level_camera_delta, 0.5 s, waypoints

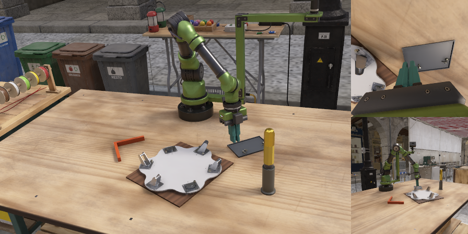R 158 730 1207, 3 100 -8, 93 0 37, 6. Camera 783, -5 45 89, 100 10 0

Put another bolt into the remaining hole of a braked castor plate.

R532525495508491503502
